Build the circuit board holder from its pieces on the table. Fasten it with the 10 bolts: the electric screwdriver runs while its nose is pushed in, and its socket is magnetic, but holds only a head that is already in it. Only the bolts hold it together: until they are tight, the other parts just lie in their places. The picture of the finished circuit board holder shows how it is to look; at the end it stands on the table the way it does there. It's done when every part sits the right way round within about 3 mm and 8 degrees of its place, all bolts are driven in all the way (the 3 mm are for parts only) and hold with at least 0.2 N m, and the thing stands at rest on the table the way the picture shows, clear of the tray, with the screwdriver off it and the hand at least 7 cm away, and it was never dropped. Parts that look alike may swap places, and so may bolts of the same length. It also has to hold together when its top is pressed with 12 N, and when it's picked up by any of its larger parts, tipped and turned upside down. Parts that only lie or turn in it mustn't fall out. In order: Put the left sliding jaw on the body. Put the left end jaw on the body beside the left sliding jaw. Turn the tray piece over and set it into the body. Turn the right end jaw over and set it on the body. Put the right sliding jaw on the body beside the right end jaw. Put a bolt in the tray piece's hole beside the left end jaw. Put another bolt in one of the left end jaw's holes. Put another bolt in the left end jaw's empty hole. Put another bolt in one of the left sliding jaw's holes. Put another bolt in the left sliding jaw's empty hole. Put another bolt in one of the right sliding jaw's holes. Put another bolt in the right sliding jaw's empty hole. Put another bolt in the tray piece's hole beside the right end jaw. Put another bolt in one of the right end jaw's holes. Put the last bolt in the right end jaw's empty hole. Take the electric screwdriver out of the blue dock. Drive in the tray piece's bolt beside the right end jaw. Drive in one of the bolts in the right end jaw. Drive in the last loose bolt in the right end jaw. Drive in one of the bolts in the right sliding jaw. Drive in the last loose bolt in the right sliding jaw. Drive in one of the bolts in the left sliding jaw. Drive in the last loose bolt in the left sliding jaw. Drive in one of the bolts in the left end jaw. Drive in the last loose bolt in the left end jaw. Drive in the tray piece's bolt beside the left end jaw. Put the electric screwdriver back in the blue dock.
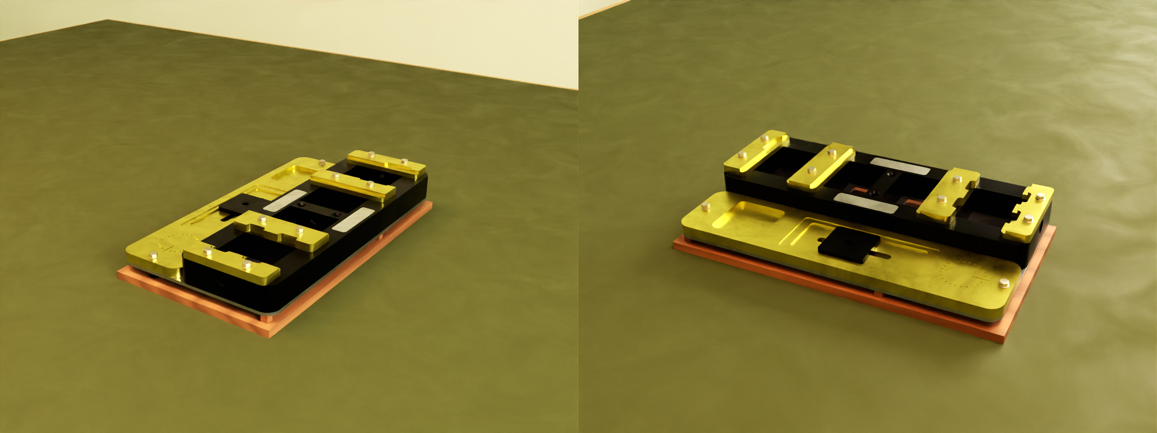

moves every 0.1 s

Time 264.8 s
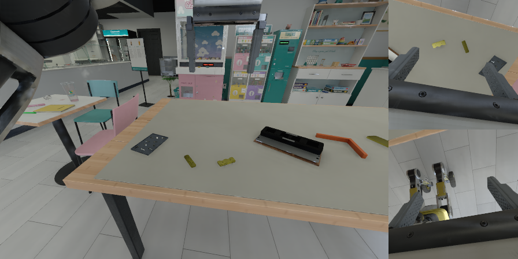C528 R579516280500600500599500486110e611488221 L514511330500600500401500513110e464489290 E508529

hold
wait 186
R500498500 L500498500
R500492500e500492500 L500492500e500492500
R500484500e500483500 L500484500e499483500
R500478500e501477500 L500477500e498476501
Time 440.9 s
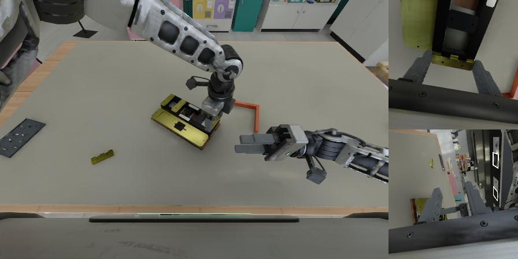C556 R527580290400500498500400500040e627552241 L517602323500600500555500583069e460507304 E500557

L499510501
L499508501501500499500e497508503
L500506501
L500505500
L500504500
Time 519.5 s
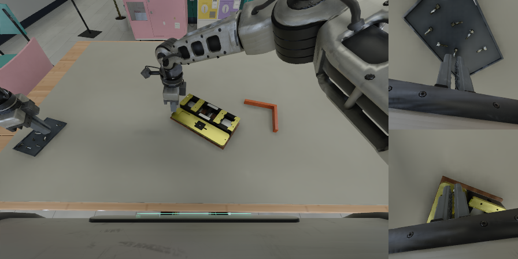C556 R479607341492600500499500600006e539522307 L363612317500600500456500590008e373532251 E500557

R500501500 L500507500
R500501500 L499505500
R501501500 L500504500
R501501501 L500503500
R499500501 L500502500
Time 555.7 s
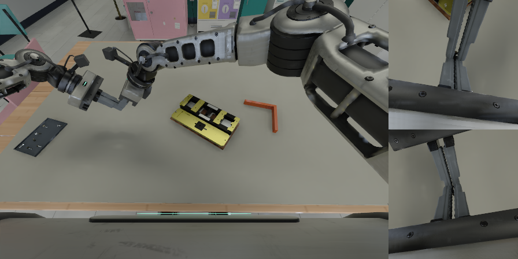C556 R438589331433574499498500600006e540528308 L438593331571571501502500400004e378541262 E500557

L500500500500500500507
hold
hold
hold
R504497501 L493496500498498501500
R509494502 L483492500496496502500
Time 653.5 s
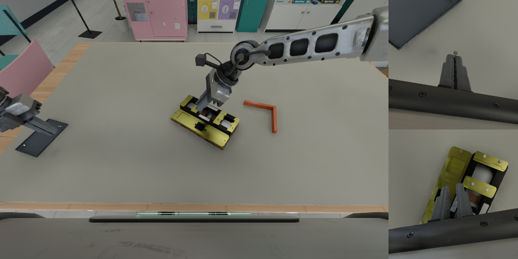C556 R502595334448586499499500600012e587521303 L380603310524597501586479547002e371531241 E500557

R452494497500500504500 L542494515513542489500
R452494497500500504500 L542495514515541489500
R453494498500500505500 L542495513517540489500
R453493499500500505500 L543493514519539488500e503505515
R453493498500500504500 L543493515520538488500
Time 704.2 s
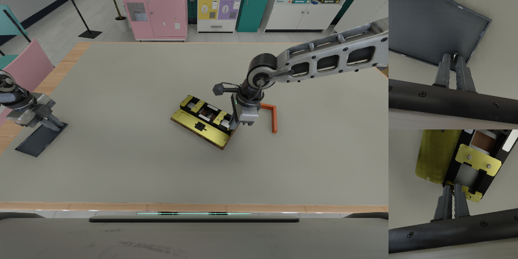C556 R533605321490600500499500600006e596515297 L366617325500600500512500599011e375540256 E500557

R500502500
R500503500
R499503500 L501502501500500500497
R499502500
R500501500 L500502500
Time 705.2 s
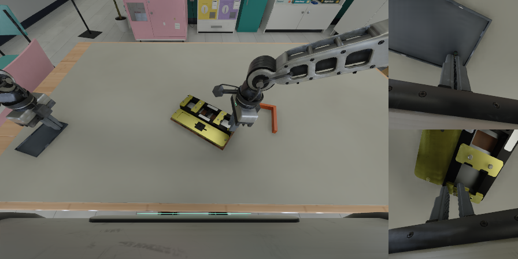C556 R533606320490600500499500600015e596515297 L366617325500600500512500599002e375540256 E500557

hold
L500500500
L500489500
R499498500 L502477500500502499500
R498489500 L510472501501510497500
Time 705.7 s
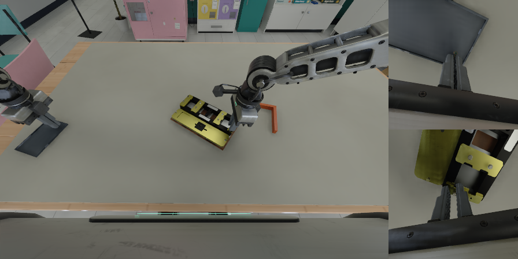C556 R533606320490600500499500600012e596515297 L366612324500600500513500599002e375538255 E500557

R493481500500500501500 L520476502501521495500
R478481503500500504500 L527483503502532492500
R461486506500500508500 L532490503503540489500
R452492507500500510500 L535495502505543489500
R450494506500500511500 L537495502507544489500
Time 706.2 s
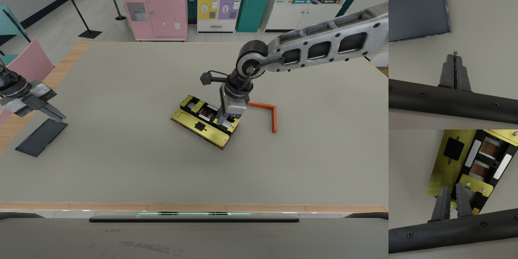C556 R518598322480598500499500600012e591514300 L381604326516599501566489574002e374537254 E500557

R449493506500500511500e475505513 L538494502509544488500
R449492506500500510500 L538495503511543488500
R448492506500500510500 L537495503513542488500
R448492507500500511500 L536494503515542489500e502500504
R448494507500500511500 L536493503517541489500
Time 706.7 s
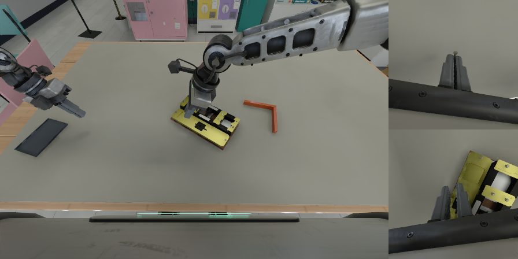C556 R490594325462593499499501600012e576518306 L401601328537593501593463501002e375539256 E500557

R448495507501500511500 L536493502518541488500
R448494507501500511500 L536494502520540488500
R448491508501500511500 L536493503522539488500
R448492507500500510500 L537494502524537489500
R449492506500500510500 L536493502525536489500
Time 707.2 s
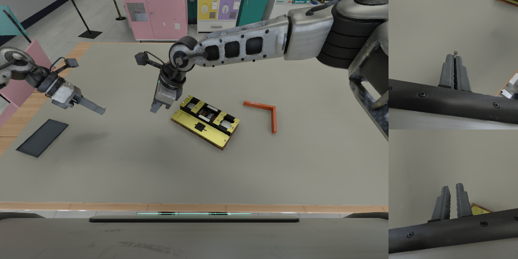C556 R462591328445584499498501600012e559526310 L420598329556583502557463427002e376542258 E500557

R452492506501500510500 L536493502526536489500
R456493507501500510500 L534494502527533489500
R466495505500500508500 L528495502523526490500
R476497503500500505500 L520496502517519493500
R488498502 L511497501510510496500
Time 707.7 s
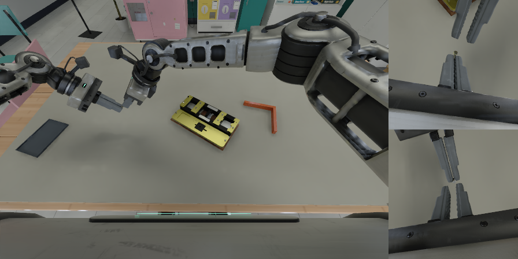C556 R441588331433575498498501600012e545533309 L436595331570571501505497400002e379547261 E500557

hold
hold
hold
hold
hold
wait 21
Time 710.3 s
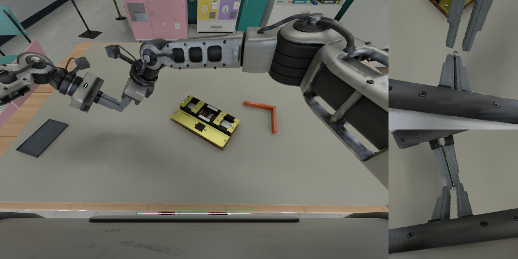C556 R440588331433574498498500600012e544533308 L437594331571570502502500400002e379547261 E500557

R498502500
R494506500
R493507500
R494506500
R496503500
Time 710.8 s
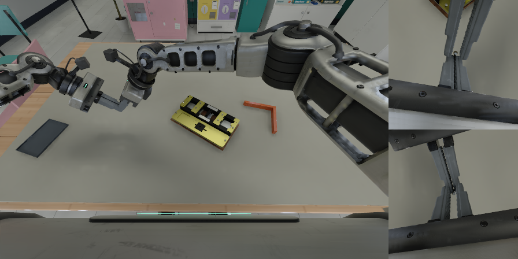C556 R438590331433574498498501600012e541535308 L437594331571570502502500400002e379547261 E500557

R498502500
hold
hold
R500500500500500500488
hold
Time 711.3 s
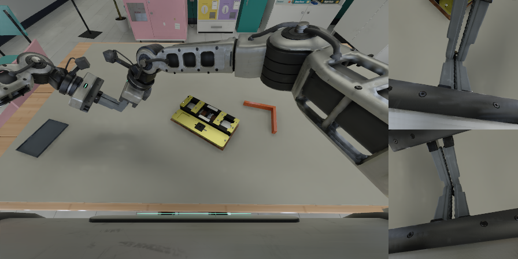C556 R437591331433574498498501600006e541535308 L437594331571570502502500400002e379547261 E500557

hold
L500500500500501500500
hold
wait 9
L500500500500500500514
L500500500500500500507
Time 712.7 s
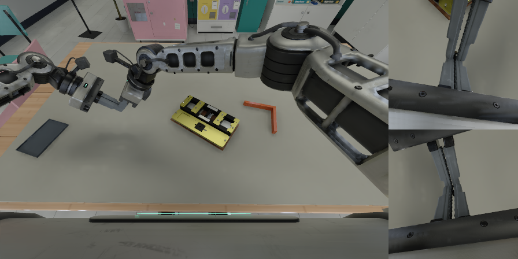C556 R437590331433574498498501600006e541535308 L437594331571570501502500400010e379547261 E500557

hold
hold
R504498499 L498499500
R514495498500500499500 L495495500
R526495498500500497500 L493492500
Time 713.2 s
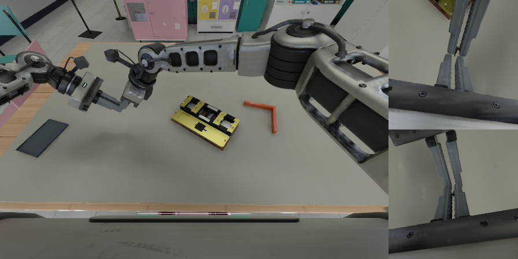C556 R440590330433575499498500600006e544534308 L436594331571570501502500400008e379547261 E500557

R538499498500500494500 L493493500
R548504498500500491500 L495495500
R554506498500500490500
R556505498500500490500
R556506497499500490500
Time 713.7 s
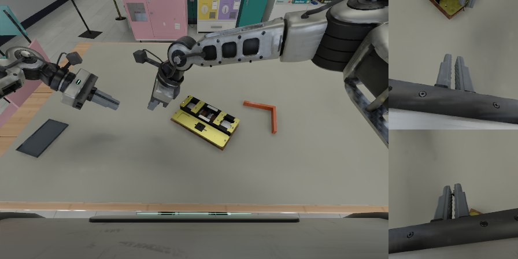C556 R465591330445583500499500600006e562525309 L434591331571570501502500400008e378546260 E500557

R555506497499500490500
R555507497500500489500
R556507498500500489500
R555506497499500490500
R554506498499499490500
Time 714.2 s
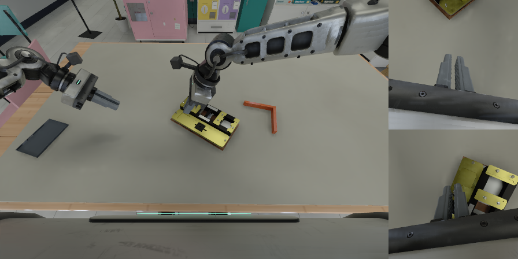C556 R495594329461592500499500600006e580520305 L434591331571570501502500400008e378546260 E500557

R555506498500500489500
R555506498500500489500
R554506497500500490500
R552506497500500490500
R550506497500500490500
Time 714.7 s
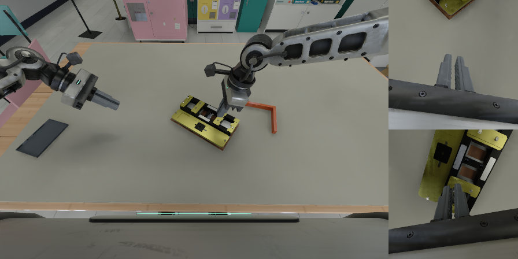C556 R524597328479598500499500600006e596516298 L434591331571570501502500400008e378546260 E500557

R543507497500500491500
R527511498499500493500e506498495
R513512500500500495500 Le499496501
R504509501
R501505500
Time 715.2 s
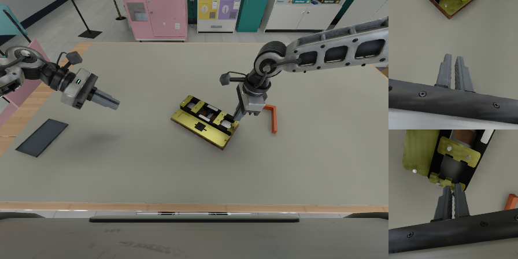C556 R537602327490599500499500600006e599516295 L434591331571570501502500400008e378545260 E500557

hold
hold
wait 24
R500501500
R500503500
R500505500
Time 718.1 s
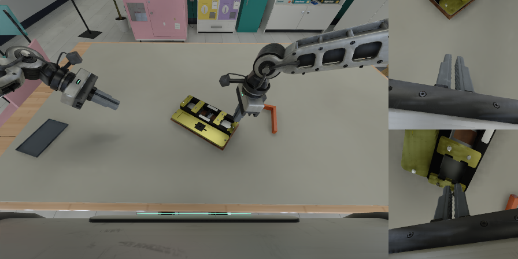C556 R537603327490599500499500600006e599516295 L434591331571570501502500400008e378545260 E500557

R500504500
R501503500
R500502500
R500502500
R500502500
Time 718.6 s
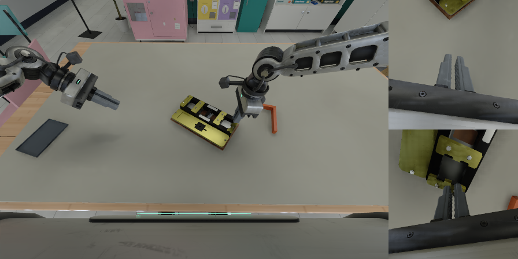C556 R537604327490599500499500600006e599517295 L434591331571570501502500400008e378545260 E500557

R500502501
R501502501
hold
R499501501
R498500500
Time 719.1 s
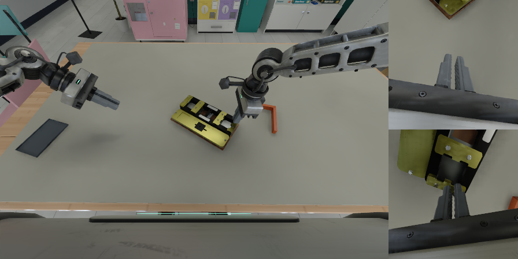C556 R537605327490599500499500600006e599518296 L434591331571570501502500400008e378545260 E500557

R499500499
R500500498
R500501499
R500501500
R500501501
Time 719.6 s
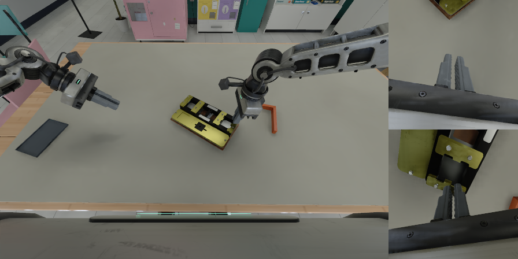C556 R537606327490599500499500600006e599518296 L434591331571570501502500400008e378545260 E500557

hold
hold
hold
hold
hold
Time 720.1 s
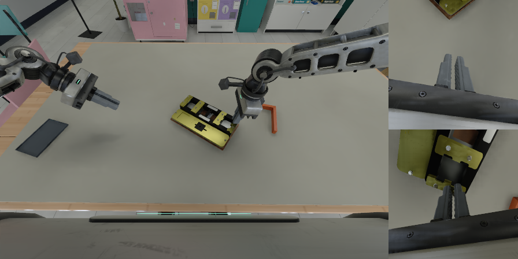C556 R537606327490599500499500600006e599518296 L434591331571570501502500400008e378545260 E500557

hold
hold
hold
hold
hold
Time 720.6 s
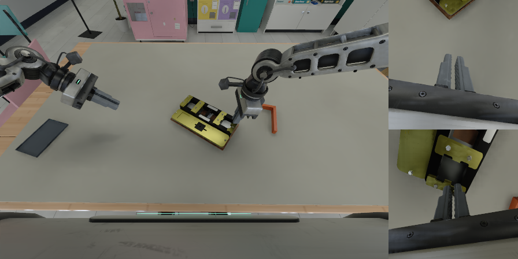C556 R537606327490599500499500600006e599518296 L434591331571570501502500400008e378545260 E500557

hold
hold
hold
hold
hold
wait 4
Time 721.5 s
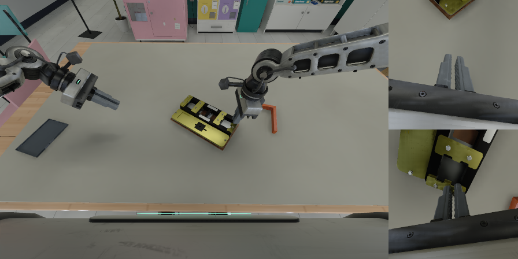C556 R537606327490599500499500600006e599518296 L434591331571570501502500400008e378545260 E500557

hold
hold
hold
hold
hold
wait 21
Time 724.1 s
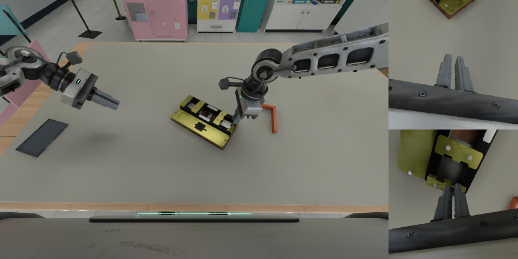C556 R537606327490599500499500600006e599518296 L434591331571570501502500400008e378545260 E500557

hold
hold
R500501500
R500503500
R500504500
R500503500
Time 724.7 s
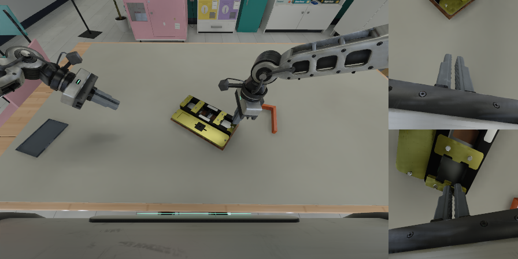C556 R537607327490599500499500600006e599518296 L434591331571570501502500400008e378545260 E500557

hold
R500500500500500500515
R500500500500500500506
hold
hold
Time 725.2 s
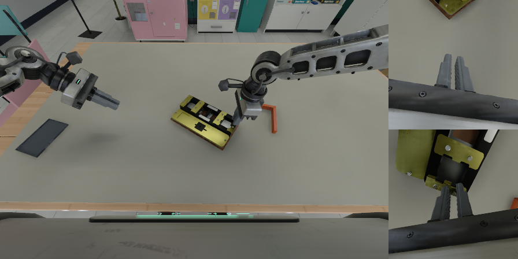C556 R537607327490599500499500600012e599518296 L434591331571570501502500400008e378545260 E500557

hold
hold
hold
R500493500
R500482499
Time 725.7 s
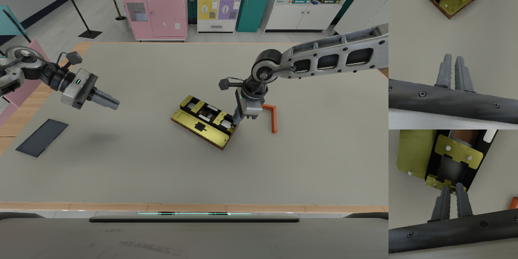C556 R537605327490599500499500600012e599518296 L434591331571570501502500400008e378545260 E500557

R500471499
R500465499
R500468500
R500476500
R500486500
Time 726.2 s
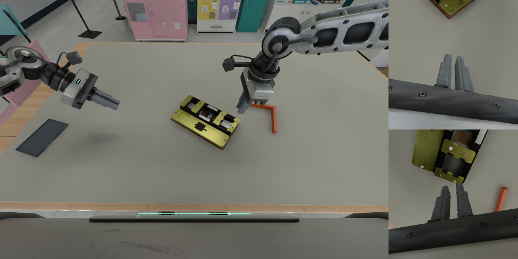C556 R537590327490599500499500600012e602511292 L434591331571570501502500400008e378545260 E500557

hold
hold
hold
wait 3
B495500500
B485500500
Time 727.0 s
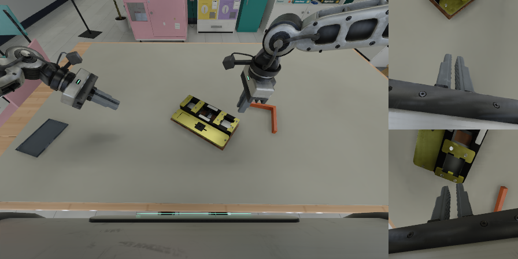C556 R537589327490599500499500600012e602511292 L434591330571570501502500400008e378544260 E500557

B473500500
B462500500
B453500500
B445500500
B439500499
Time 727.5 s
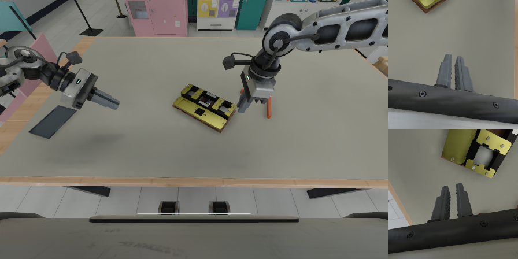C556 R537589327490599500499500600012e602511292 L434591331571570501502500400008e378545260 E500557

B435500499
B434500500
B434500500
B437500500
B442500500
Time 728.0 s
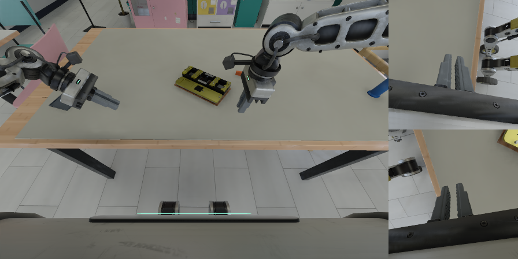C556 R537589327490599500499500600012e602511292 L434591331571570501502500400008e378545260 E500557

B448500500
B456500499
B466500499
B477500500
B488500500
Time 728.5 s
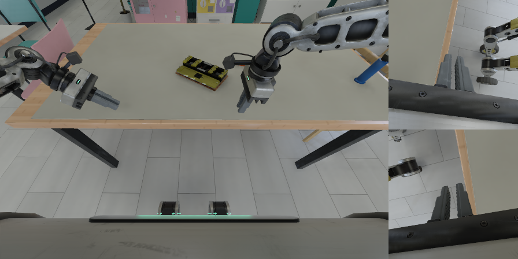C556 R537589327490599500499500600012e602511292 L434591331571570501502500400008e378545261 E500557

R501500500 B497500497
R504501499499501500500 L504500504500501500500 B502500487
R510501497499503500500 L511500507500503500500 B503500473
R517500494500505500500e512498488 L519500510500505501500 B502500459
R520500492500505500500 L522500511500505501500 B502500448
